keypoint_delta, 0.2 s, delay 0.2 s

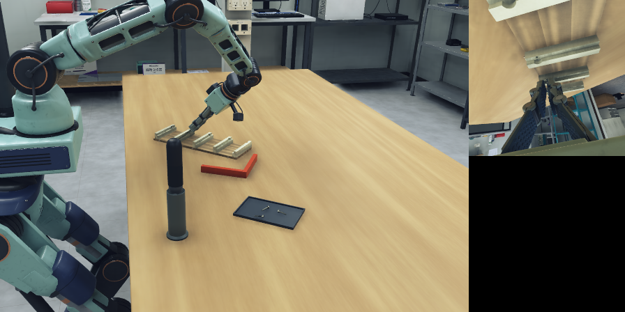R -117 522 1458, -58 72 37, -49 6 -87, 6. Base. Camera 1330, 1 40 92, 100 -2 0

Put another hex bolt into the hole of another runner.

R499504501497501496502501504 B500500500
